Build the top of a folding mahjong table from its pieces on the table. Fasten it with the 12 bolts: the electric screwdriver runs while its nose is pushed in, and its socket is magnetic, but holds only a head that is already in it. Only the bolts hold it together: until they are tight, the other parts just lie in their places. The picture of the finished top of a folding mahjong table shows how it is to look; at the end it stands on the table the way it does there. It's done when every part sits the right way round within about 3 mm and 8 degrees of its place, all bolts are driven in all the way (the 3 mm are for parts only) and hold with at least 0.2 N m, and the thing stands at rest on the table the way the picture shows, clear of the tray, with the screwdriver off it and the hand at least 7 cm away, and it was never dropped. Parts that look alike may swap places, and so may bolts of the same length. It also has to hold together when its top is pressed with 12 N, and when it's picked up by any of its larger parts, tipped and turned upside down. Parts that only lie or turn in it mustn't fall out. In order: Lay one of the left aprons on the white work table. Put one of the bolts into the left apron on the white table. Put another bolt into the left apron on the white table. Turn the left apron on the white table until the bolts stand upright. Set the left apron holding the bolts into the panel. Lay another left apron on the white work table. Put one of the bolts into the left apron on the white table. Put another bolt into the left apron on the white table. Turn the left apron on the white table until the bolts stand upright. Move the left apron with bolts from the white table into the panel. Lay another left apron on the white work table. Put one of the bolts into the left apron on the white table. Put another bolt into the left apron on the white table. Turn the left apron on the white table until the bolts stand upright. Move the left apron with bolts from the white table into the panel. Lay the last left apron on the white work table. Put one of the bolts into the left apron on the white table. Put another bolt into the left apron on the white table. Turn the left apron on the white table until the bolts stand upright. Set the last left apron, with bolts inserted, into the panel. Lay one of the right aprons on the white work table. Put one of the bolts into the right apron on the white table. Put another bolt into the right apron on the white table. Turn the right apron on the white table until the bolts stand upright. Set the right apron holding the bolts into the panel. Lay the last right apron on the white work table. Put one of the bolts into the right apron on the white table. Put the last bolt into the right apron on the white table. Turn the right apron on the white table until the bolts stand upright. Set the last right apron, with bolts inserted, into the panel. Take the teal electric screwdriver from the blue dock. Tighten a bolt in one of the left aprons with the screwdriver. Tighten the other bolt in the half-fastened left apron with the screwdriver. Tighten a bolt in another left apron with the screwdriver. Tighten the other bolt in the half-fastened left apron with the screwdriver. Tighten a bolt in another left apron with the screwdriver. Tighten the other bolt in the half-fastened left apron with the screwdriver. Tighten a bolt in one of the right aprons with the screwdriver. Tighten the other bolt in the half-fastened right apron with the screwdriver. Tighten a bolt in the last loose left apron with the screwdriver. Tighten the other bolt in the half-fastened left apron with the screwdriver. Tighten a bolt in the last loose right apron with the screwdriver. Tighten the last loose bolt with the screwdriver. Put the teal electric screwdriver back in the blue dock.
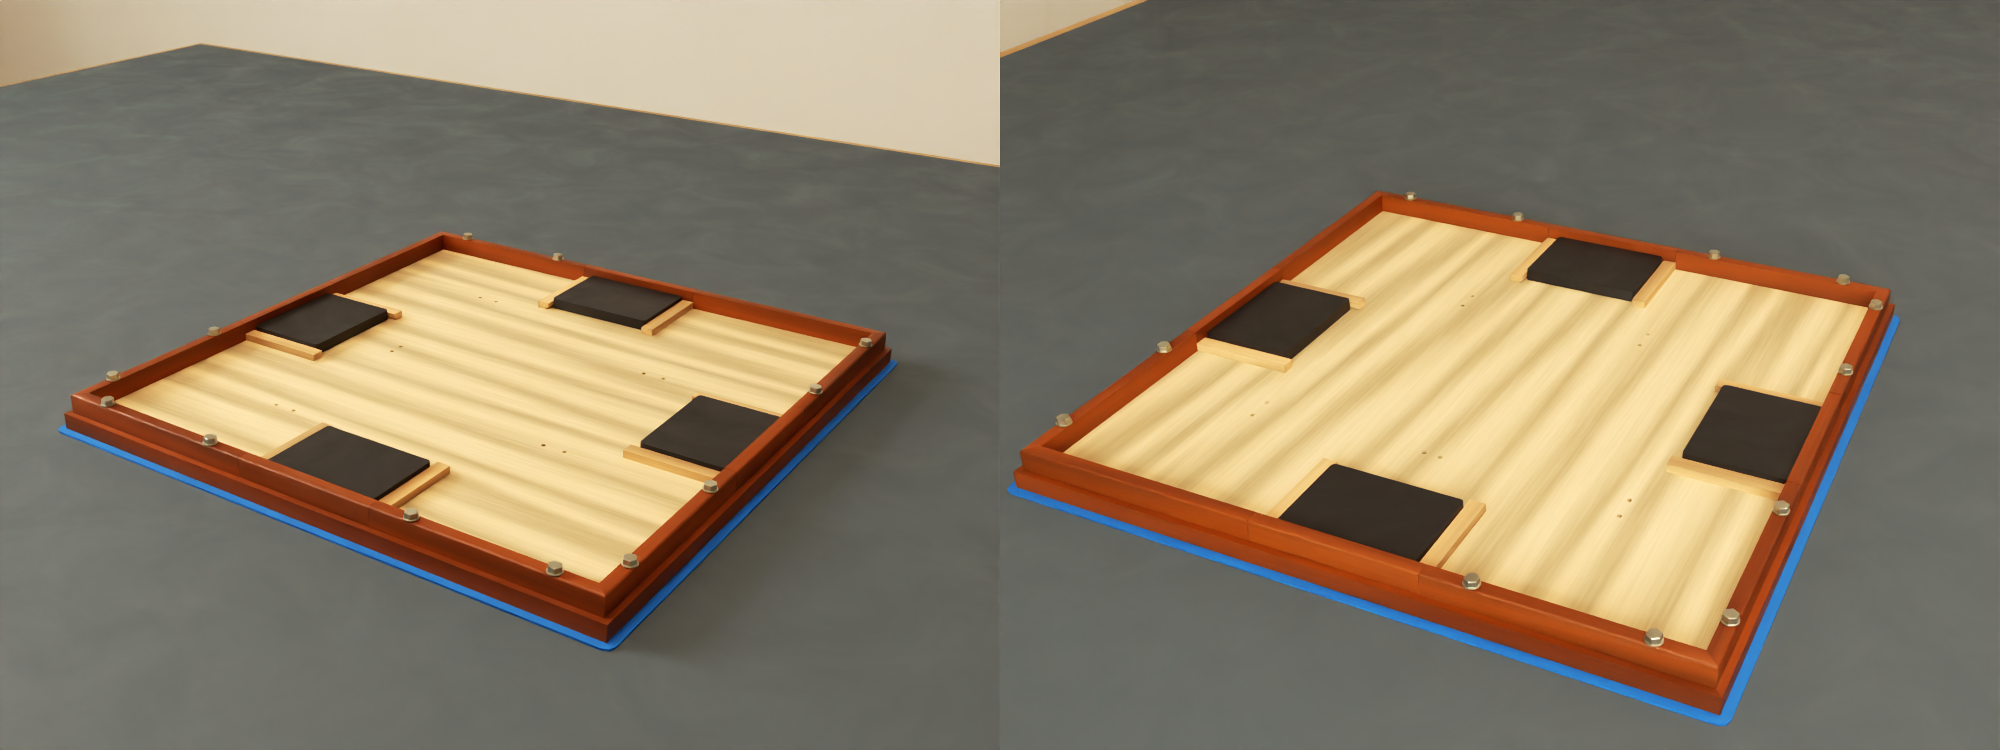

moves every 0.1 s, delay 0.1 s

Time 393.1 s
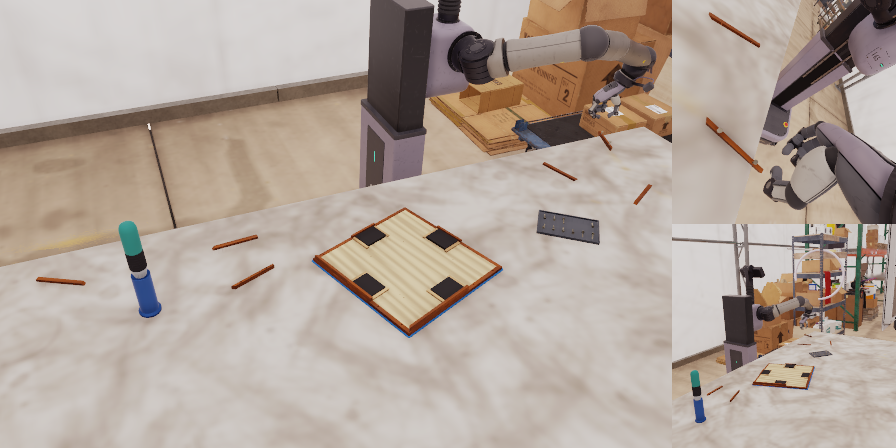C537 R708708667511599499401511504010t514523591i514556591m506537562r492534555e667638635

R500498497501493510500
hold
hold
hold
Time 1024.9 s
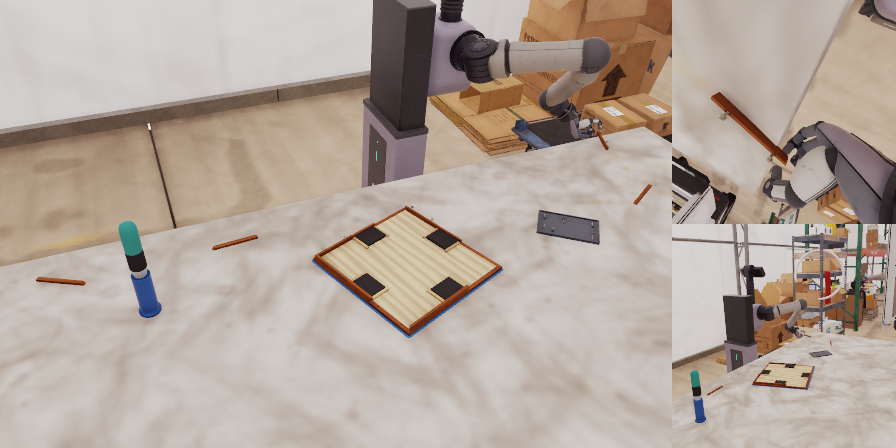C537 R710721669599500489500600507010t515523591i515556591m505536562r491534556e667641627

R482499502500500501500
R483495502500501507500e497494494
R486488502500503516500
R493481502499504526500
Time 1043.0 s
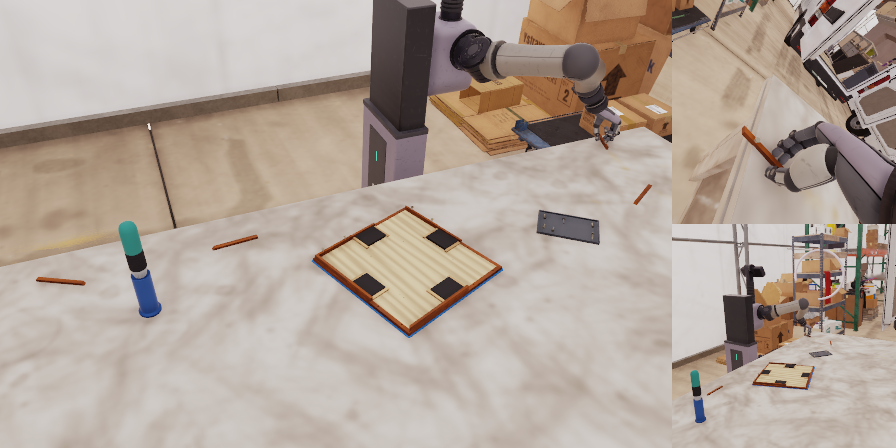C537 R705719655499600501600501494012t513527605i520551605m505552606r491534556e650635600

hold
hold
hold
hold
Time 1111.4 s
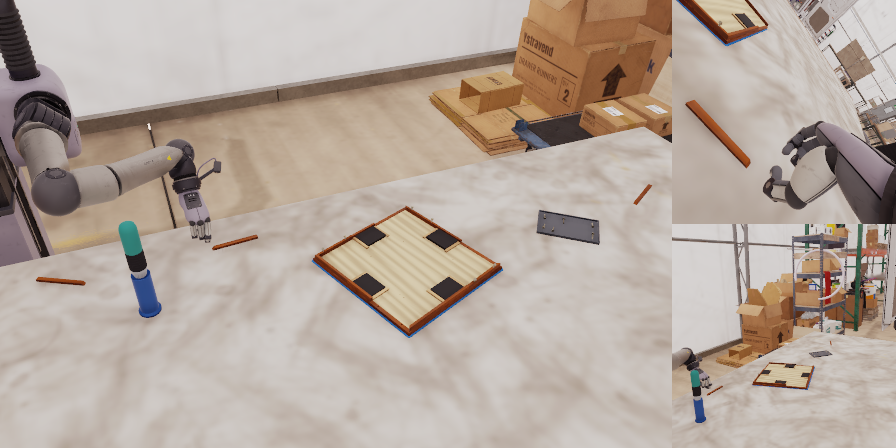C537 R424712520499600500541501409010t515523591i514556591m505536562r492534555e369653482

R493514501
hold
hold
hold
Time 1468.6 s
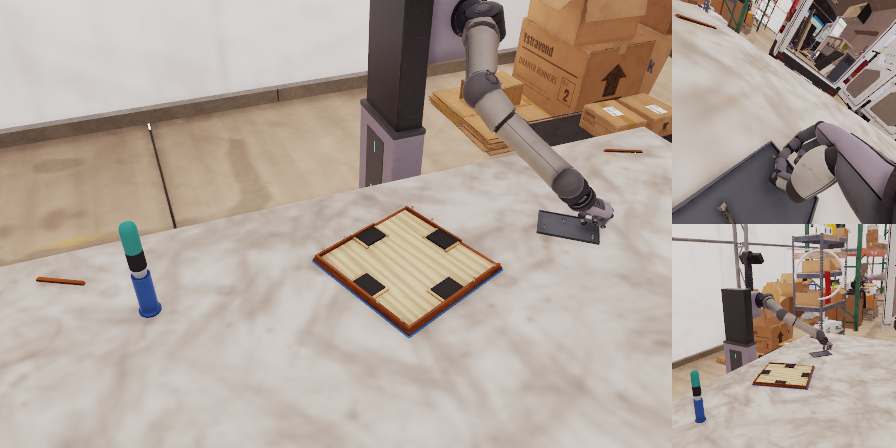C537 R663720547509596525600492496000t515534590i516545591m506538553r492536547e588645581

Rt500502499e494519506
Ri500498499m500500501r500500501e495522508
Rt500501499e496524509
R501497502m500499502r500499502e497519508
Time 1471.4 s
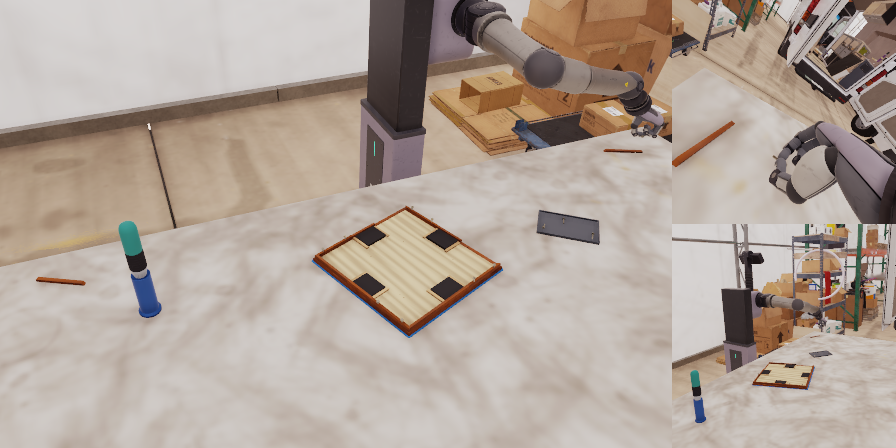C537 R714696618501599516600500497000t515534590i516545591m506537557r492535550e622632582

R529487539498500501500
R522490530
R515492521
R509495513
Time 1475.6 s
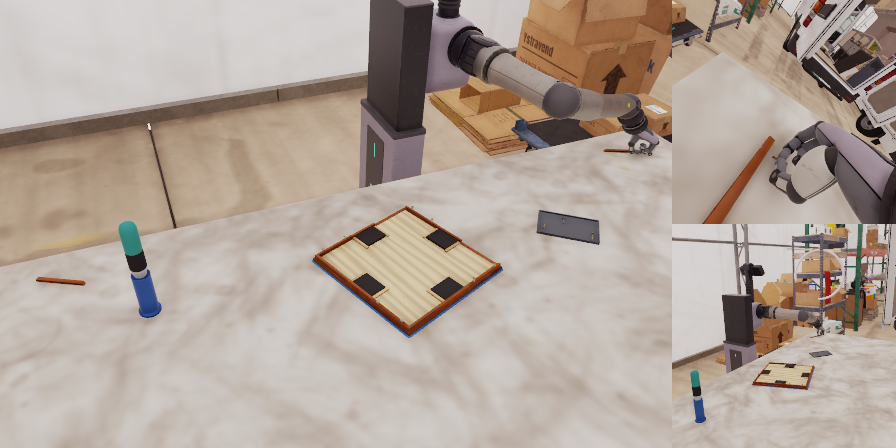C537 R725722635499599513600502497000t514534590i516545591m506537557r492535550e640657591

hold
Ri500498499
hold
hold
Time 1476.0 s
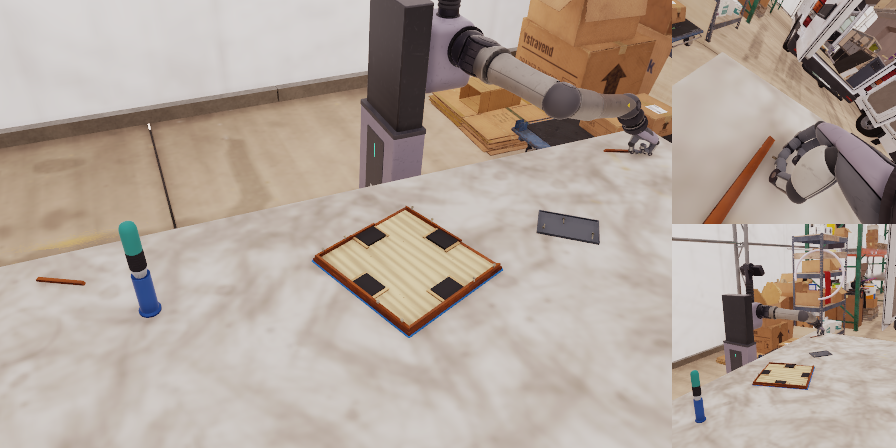C537 R725722635499599513600502497000t515534590i516545591m506537557r492535550e640657591

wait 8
R500500501
R501501502500499499500
R501503503
R501503504
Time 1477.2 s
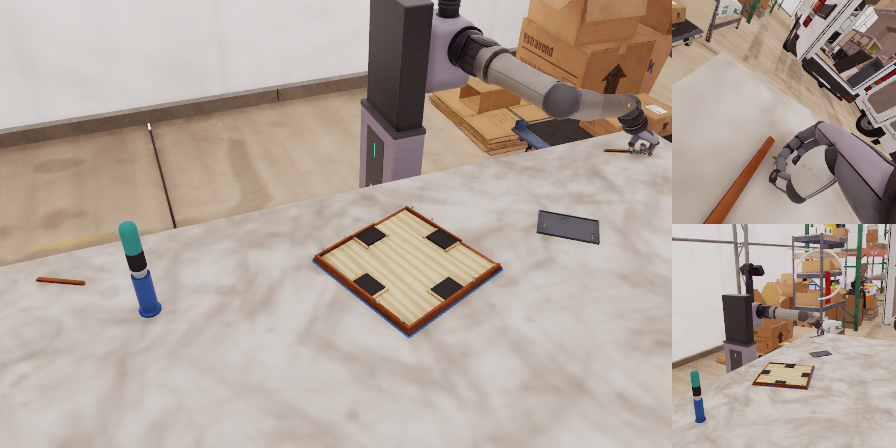C537 R726722635499599513600501497000t515534590i516545591m506537557r492535550e641657591

R501503504501499500500
R500502504
R500500504
R499499503
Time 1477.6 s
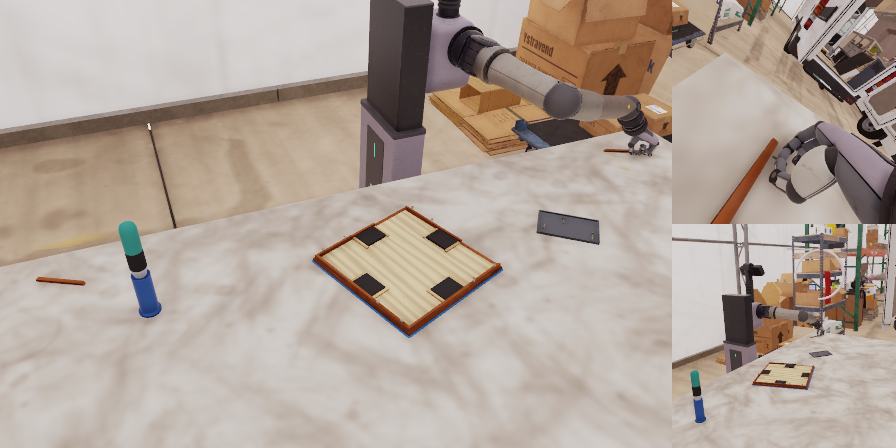C537 R726723636499599514600501498000t515534590i516545591m506537557r492535550e641657592

R499498503
R499498503
R499498502
R499498502
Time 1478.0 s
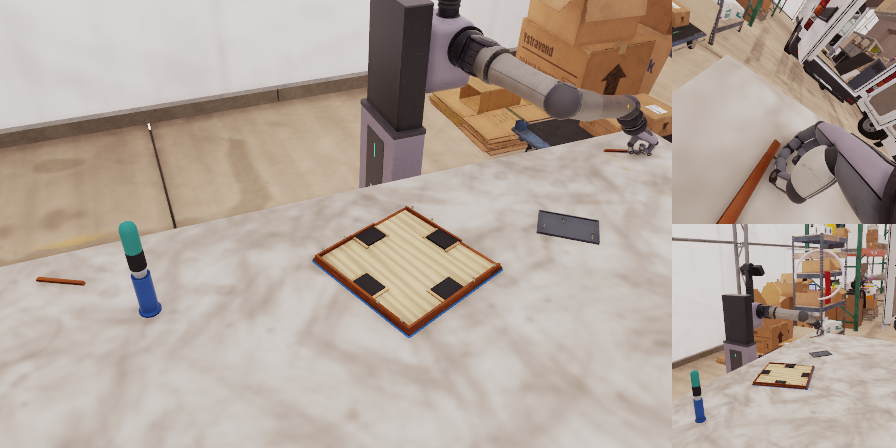C537 R726723637499599514600501498000t515534590i516545591m506537557r492535550e641657592

R499499502
R500500502
R500501503
R500501503
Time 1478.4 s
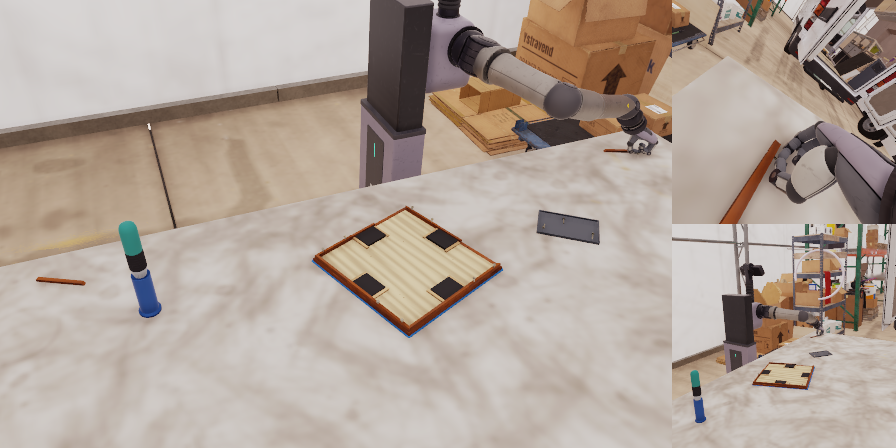C537 R726723637499599514600501498000t515534590i516545591m506537557r492535550e642657592

R500500503
R500499503
hold
hold
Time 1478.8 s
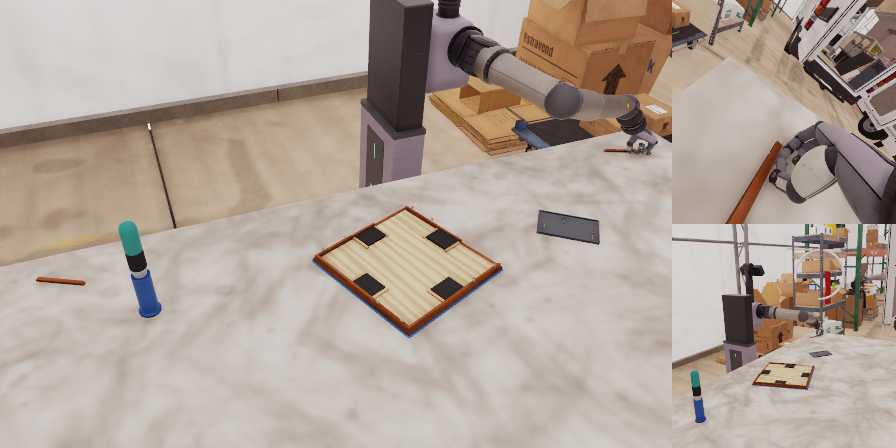C537 R726723638499599514600501498000t515534590i516545591m506537557r492535550e642657592

hold
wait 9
Rt500501499i500499499
Rt500501500i500499500
Rt500499500i500501500
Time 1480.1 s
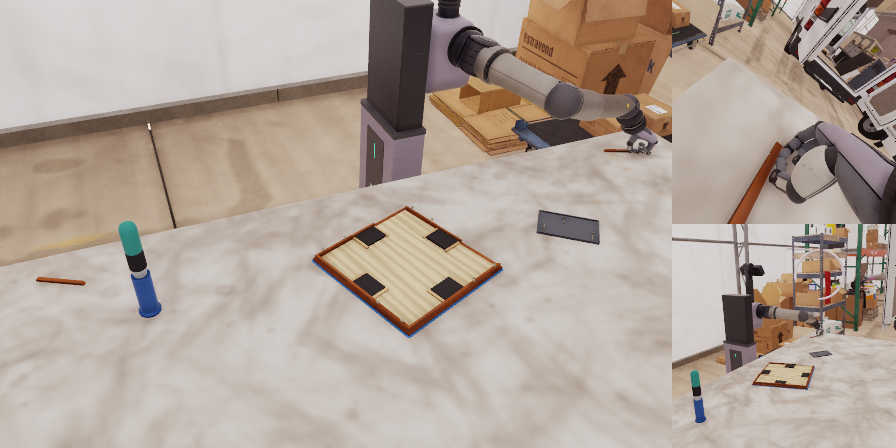C537 R726723638499599514600501498000t515534590i516545591m506537557r492535550e642657592

Rt500497500i500503500
Rt500496500i499504500
Rt500495500i499505500m500500502r500499502
Rr500499504
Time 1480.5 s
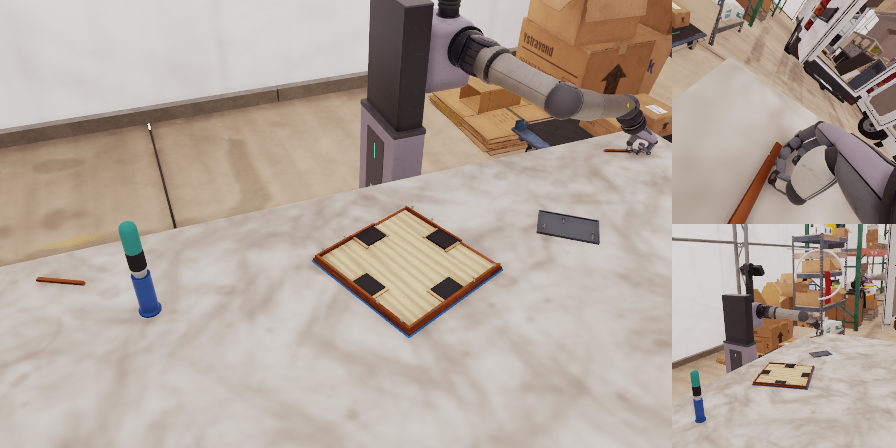C537 R726723638499599514600501498000t515531590i516547591m506537557r492535550e642657592

Ri500503500
Rm500500502r500500503
R499499499
R499500496m500500503
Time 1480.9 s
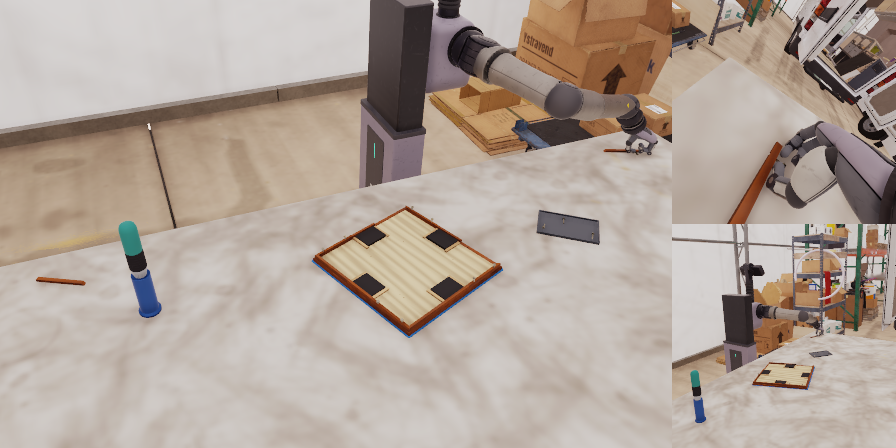C537 R726723638499599514600501498003t515528590i515551591m506537560r492534554e642657592

R499500492
R499500489
R499500489
R499499491
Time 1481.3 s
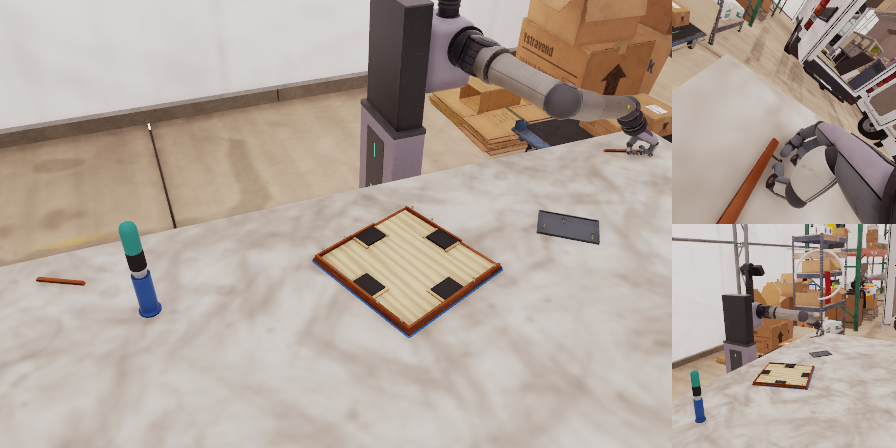C537 R726723636499599514600501498004t515528590i515552591m506537562r492534555e641657592

R499499494
hold
hold
R500499500
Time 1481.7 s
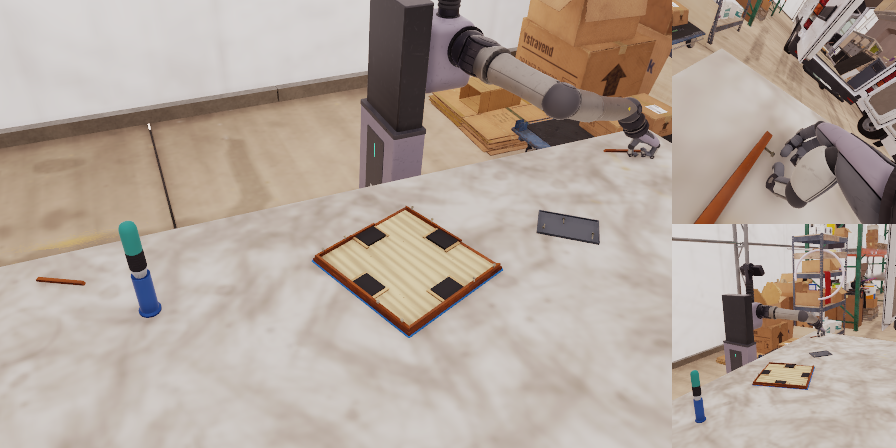C537 R726723633499599514600501498004t515528590i515552591m506537562r492534555e640657591

Rt500504501i500496501
hold
Rt500504500i500495500
Rt500503500i501494500
Rt500503500
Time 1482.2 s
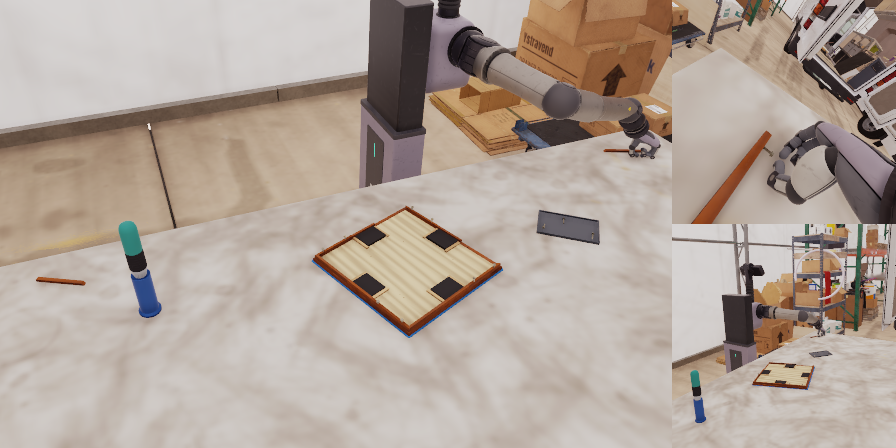C537 R726723633499599514600501498000t515531591i515548592m506537562r492534555e640657591

Rt500503500i501496499
Rt500504500i500498499
R499500502t500502498i500497498m500500499
Rt500503498i500495498m500500497r500500498
R499500504
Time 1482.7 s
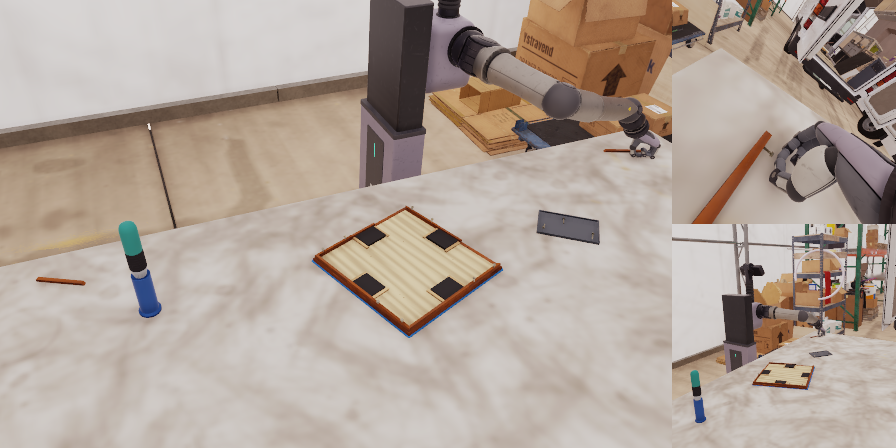C537 R726723633499599514600501498000t515534591i516544592m506537562r492534555e640657591

R499499505m500500497r500500498
R500499507i501496497m500500497r500500498
R500499508r500500498
R500499508m500500497r500500498
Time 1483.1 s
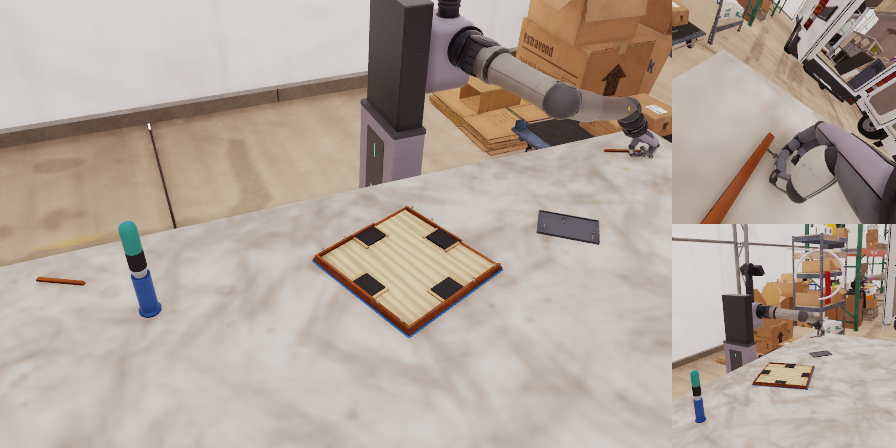C537 R726723634499599514600501498000t514534591i516542592m506537558r492534553e641657591

R499499507r500501498
R499499506
Rr500501499
R500499503
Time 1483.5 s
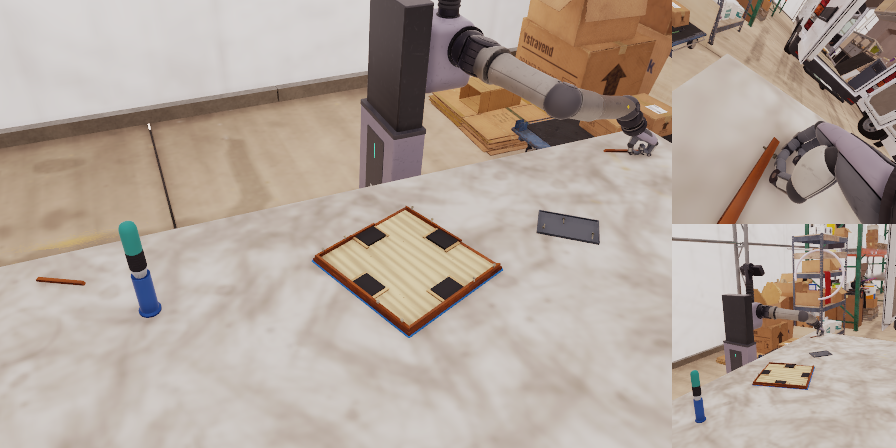C537 R726723637499599514600501498000t514534591i516542591m506537556r492535550e641657592

hold
R500498500
R499498498
hold
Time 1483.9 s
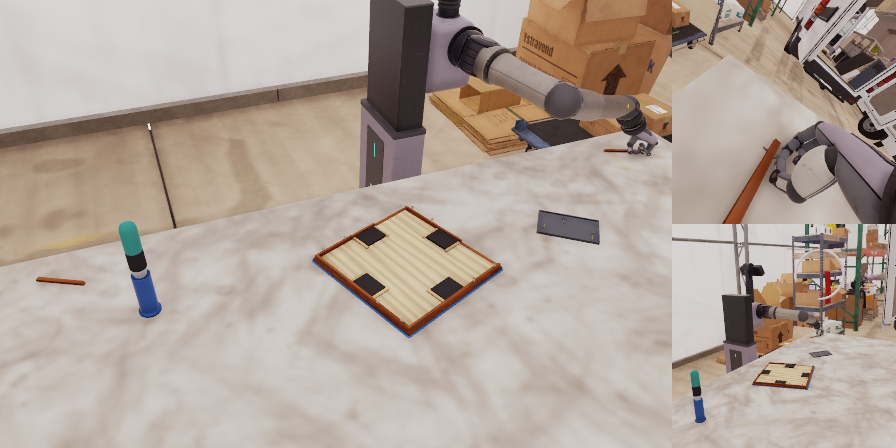C537 R726723637499599514600501498000t514534591i516542591m506537555r492535550e642657592

hold
hold
R500500501
hold
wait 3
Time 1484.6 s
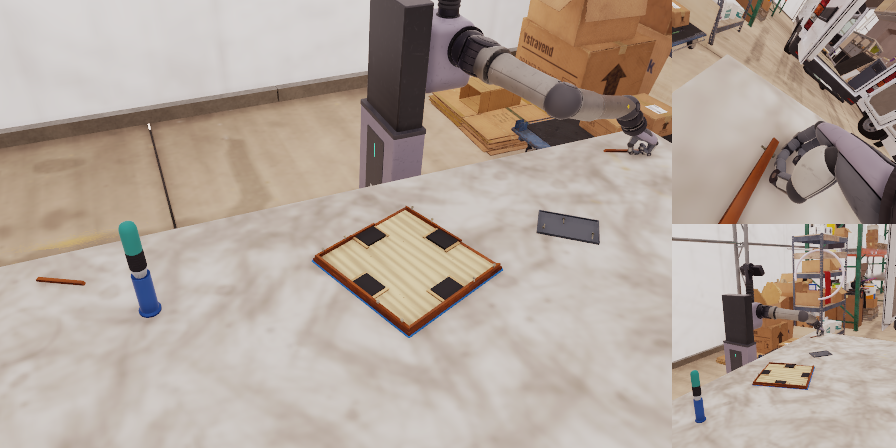C537 R726723637499599514600501498000t514534591i516542591m506537555r492535550e642657592

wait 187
R499496500
R499491499
R498485493500501500500t501503498i501498498m500500501
R496482482501503500500t501499499i500503499m500499503r500499502
R492485468501506501500t500495500i499508500m499500505r500499504
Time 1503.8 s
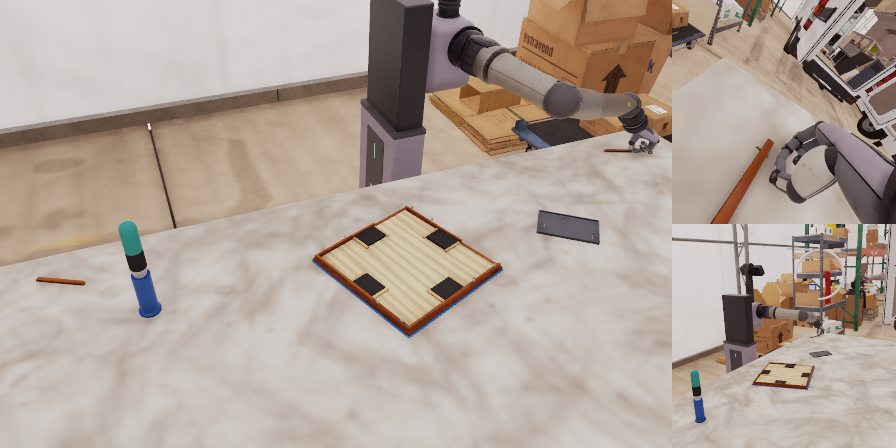C537 R726720635499599514600501498000t514534590i517543591m506537556r492535550e641656591

R489490455502508501500t500493501i499509501m499500505r500499505
R487495447503509502500i499506501m500500504
R486498443503510502500t500497500m500500502
R486499442504510502500
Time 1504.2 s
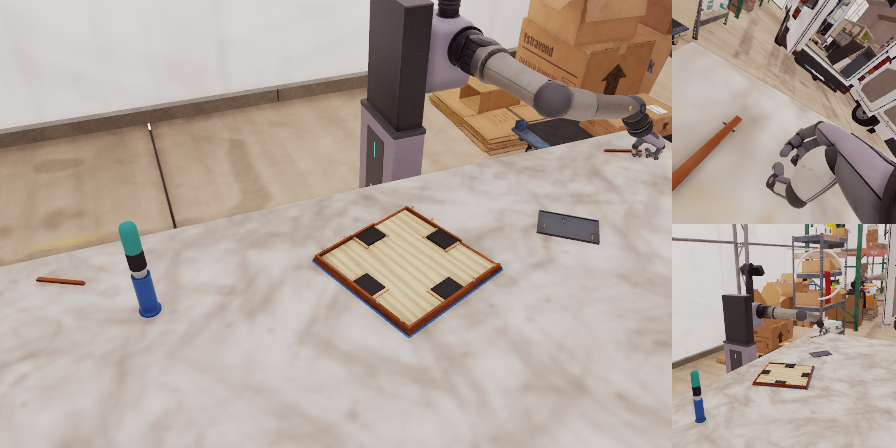C537 R722717620499599517599503488004t515528591i515551592m505536562r492534555e633654587

R486499443503510502500
R486498442503510501500
R487498442503510501500
R487498442503510501500
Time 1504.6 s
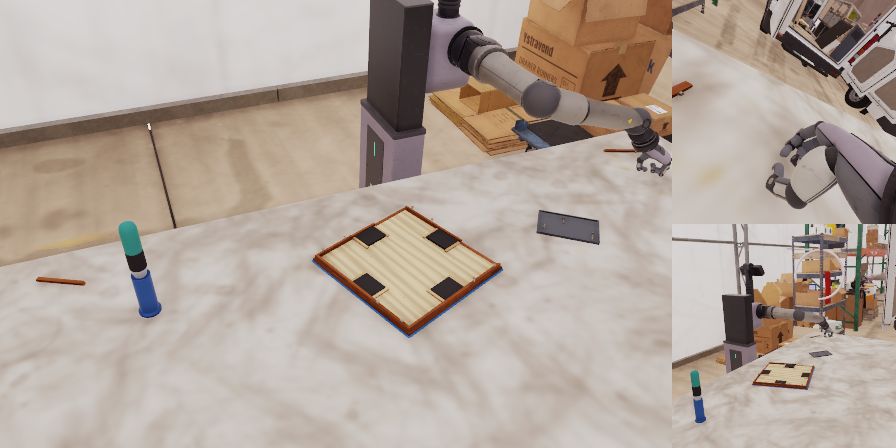C537 R718717597500598522597506475004t515527590i515551592m505537562r492534555e623651582

R487499443504510501500e488494496
R487499448503509501500
R489498455503508501500
R492499467502506500500
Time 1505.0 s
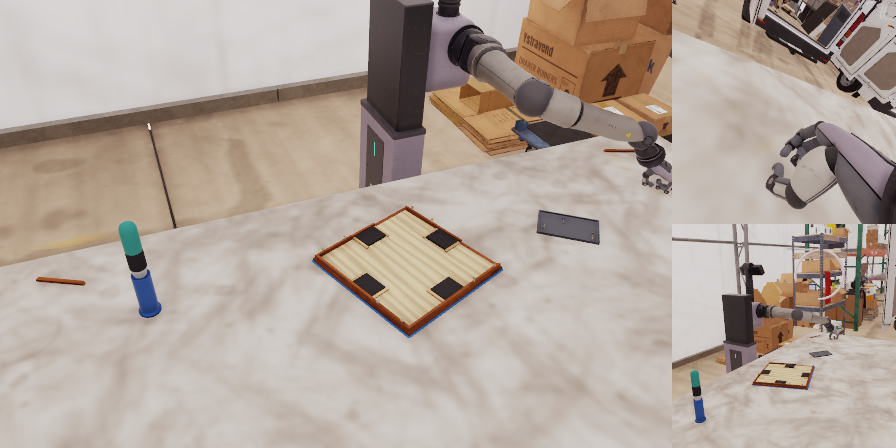C537 R714717580501597526594508466004t515527590i515551592m505537562r492534555e620650581

R495499477501505500500
R497499487
R498499494
hold
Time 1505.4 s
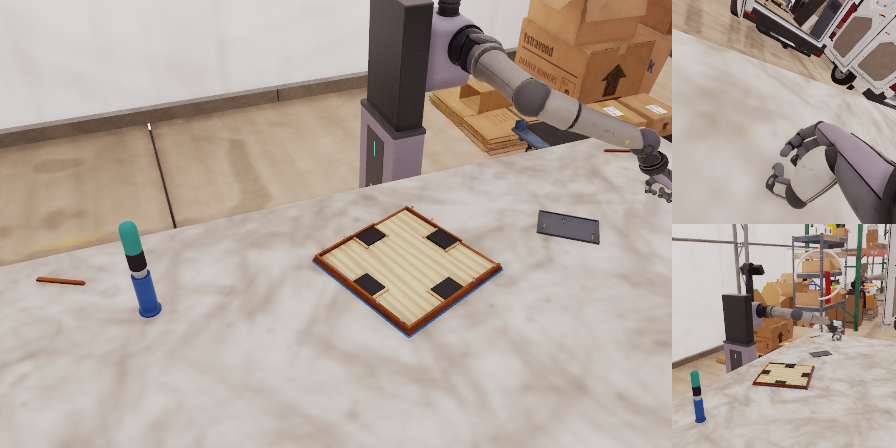C537 R713716572502596527592509461004t515527590i515551592m505537562r492534555e619650581

hold
R500499501
hold
B499500500
B494500500
B484500500
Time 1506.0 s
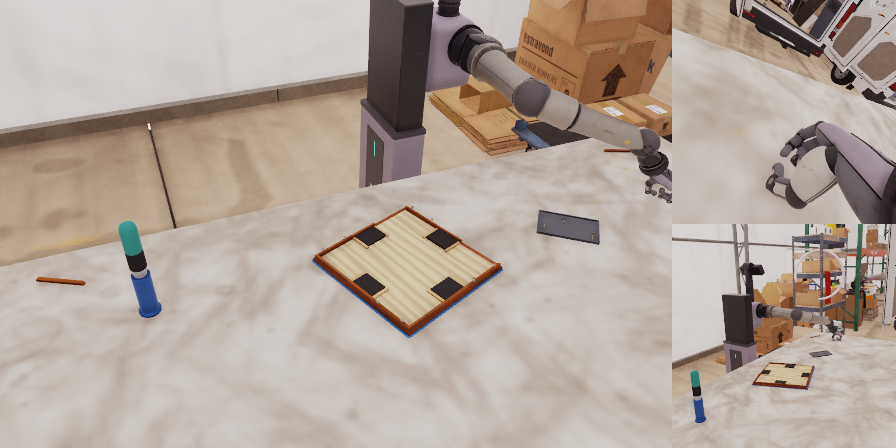C537 R712717572502596527592509461004t515527590i515551592m505537562r492534555e618650580

B473500500
B462500500
B453501499
B445501499
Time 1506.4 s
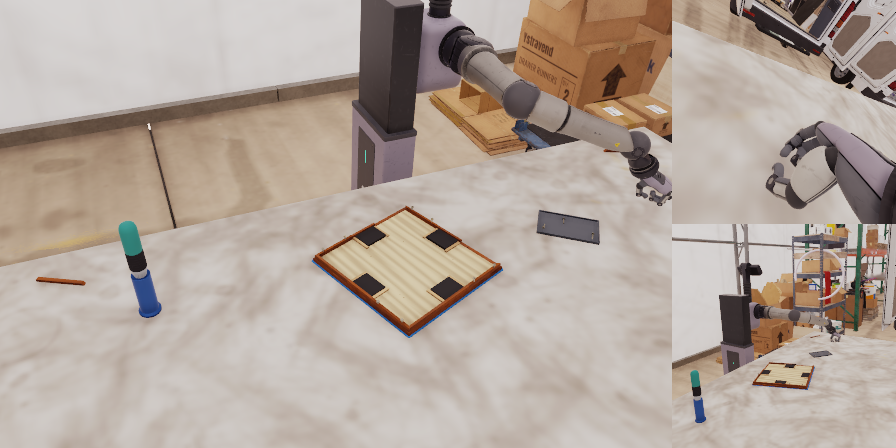C537 R703717568502596527592509461004t515527590i515551592m505537562r492534555e609650577

B439501499
B434500500
B431500499
B430500499
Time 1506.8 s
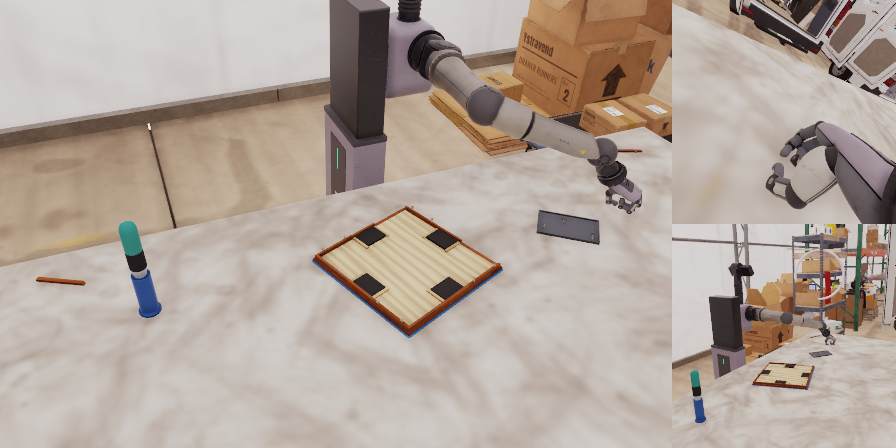C537 R676716558502596527592509461004t515527590i515551592m505537562r492534555e579650565

B432501499
B435501500
B439500499
B445500499
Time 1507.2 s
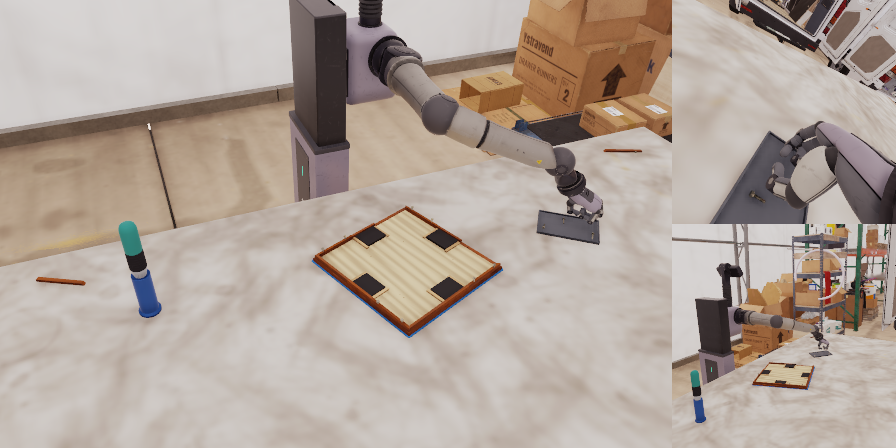C537 R652716548503596527592508461004t515527590i515551592m505537562r492534555e559650557

B453500499
B463501500
B473500500
B484500500
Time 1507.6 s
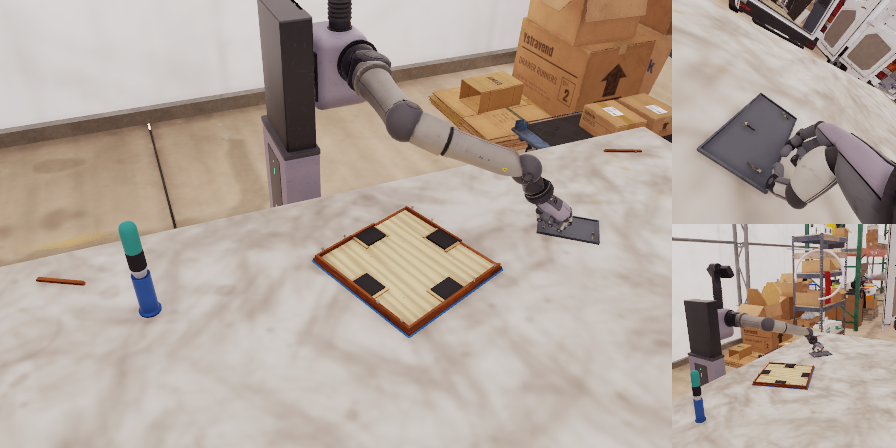C537 R631716540503596527592508461004t515527590i515551592m505537562r492534555e537650549

hold
hold
hold
hold
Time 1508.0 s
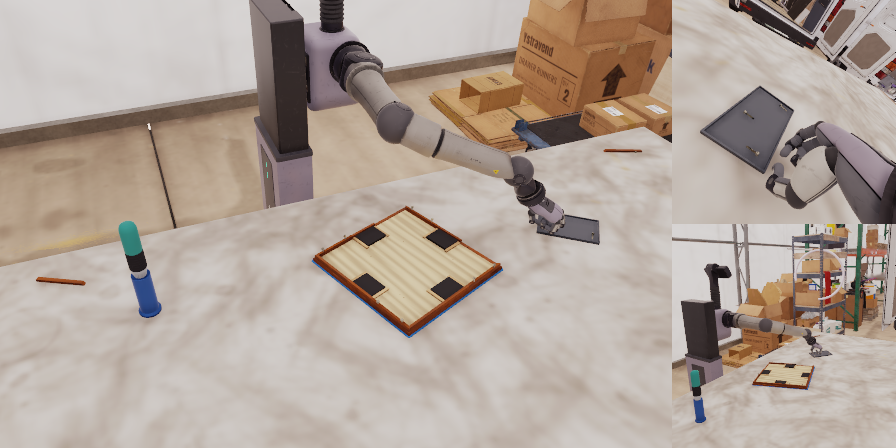C537 R629716539503596527592509461004t515527590i515551592m505537562r492534555e536650548

hold
hold
hold
hold
hold
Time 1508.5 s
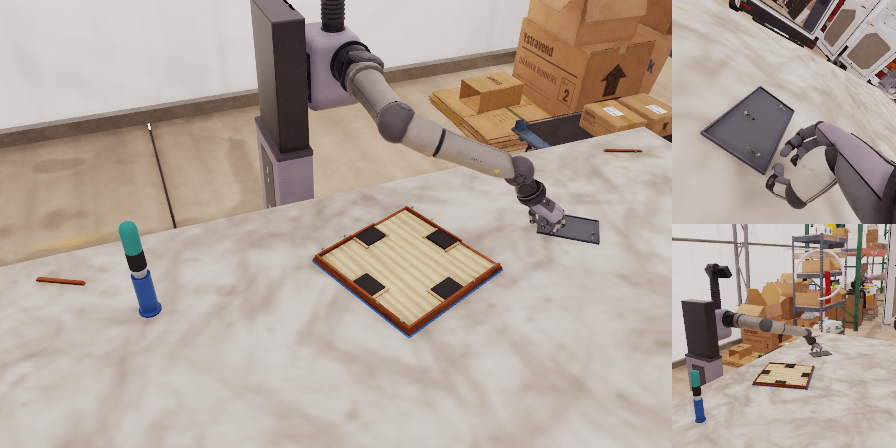C537 R630716539503596527592509461004t515527590i515551592m505537562r492534555e536650548

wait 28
R502501504
R504504509500499500500
R508508516500497500500
R510512522500496501500
R509513518
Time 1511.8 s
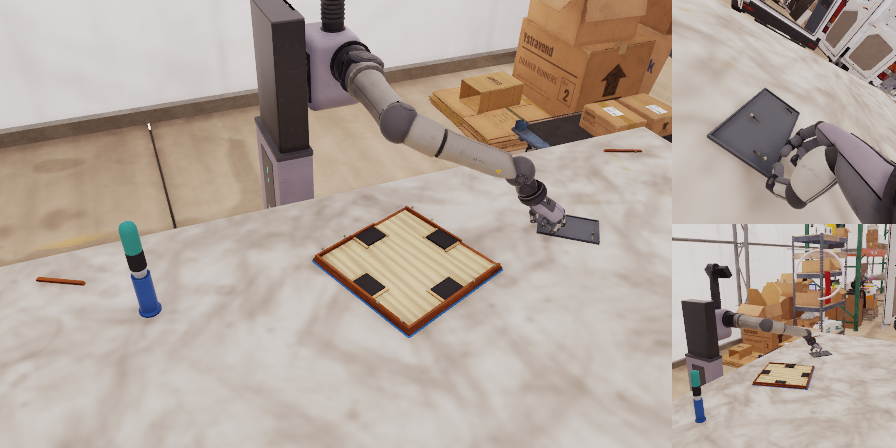C537 R632719543502596527592509463004t515527590i515551592m505537562r492534555e538650549

R504512511
R501509504
hold
R500503501
